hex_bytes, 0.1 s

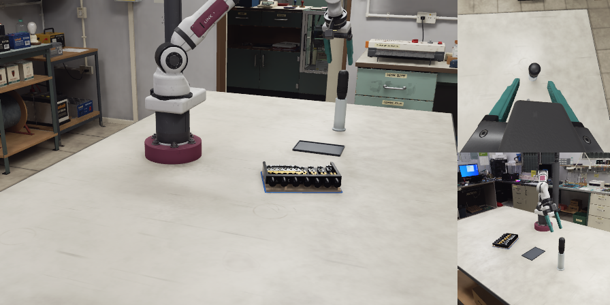R 370 279 1739, 24 88 41, 86 0 -50, 60. Camera 532, 0 33 94, 100 -1 0

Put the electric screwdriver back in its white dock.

8018007F9800800800405
